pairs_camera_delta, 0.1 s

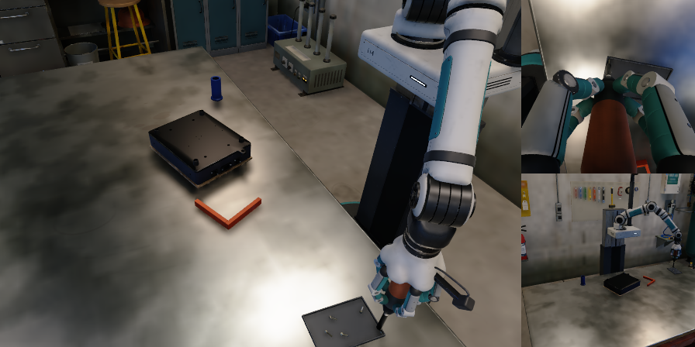R 255 230 721, -3 76 65, -92 -28 29, 31, tips 0 -22 146, 21 -7 146, 14 19 146, -14 20 145, -22 -6 146. Base. Camera 773, 2 -76 -65

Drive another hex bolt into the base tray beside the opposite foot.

position x=+1 y=-3 z=-4 rotation rx=+0.0 ry=+0.0 rz=-0.2 grip=-15 thumb thumb_x=-1 thumb_y=+15 thumb_z=-8 index index_x=-24 index_y=+16 index_z=-17 middle middle_x=-22 middle_y=-26 middle_z=-23 ring ring_x=+24 ring_y=-24 ring_z=-23 little little_x=+26 little_y=+12 little_z=-17 | base forward=+0 left=+0 turn_left=+0.0
